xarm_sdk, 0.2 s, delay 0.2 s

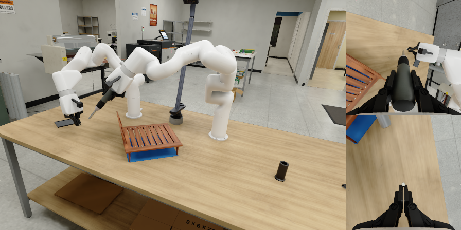R 555 -367 133, 7 40 -91, 98 -17 0, 2. L 524 -153 323, 18 -61 -77, 7 -77 63, 31. Camera 1315 540 646, -85 -37 -38, -42 91 5
right.set_servo_cartesian([555.0, -367.5, 133.1, 179.9, -24.3, 80.0])
right.set_gripper_position(18)
left.set_servo_cartesian([523.9, -152.9, 323.3, 140.8, -5.7, 9.4])
left.set_gripper_position(301)

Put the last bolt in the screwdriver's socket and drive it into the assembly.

right.set_servo_cartesian([568.6, -327.3, 147.8, 180.2, -29.6, 101.7])
right.set_gripper_position(0)
left.set_servo_cartesian([524.1, -153.0, 324.3, 140.6, -5.7, 9.4])
left.set_gripper_position(0)
